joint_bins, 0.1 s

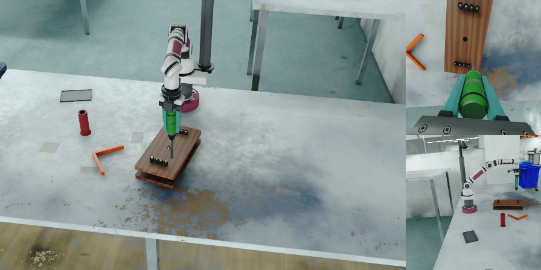R joints -4 47 46 -32 104 -19, 521 37 240, 0 0 -100, 17 99 0, 33. Camera 1758 244 1191, -79 -6 -62, -11 99 4

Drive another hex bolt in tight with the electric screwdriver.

129 128 128 128 127 128 0
